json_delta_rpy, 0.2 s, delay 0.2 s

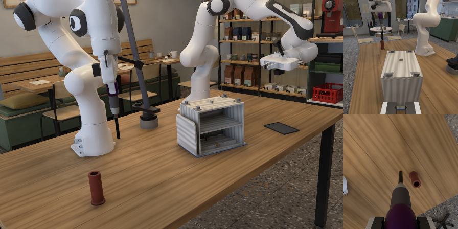R 442 -492 1124, 1 3 -100, 80 -60 -1, 36. L 535 292 1079, -33 -93 -16, -94 34 0, 9. Camera 1324 -1063 1343, -70 65 -30, 69 72 -6

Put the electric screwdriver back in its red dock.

{"right": {"position": {"x": -0.8, "y": -37.6, "z": -16.7}, "grip": 0.33}}
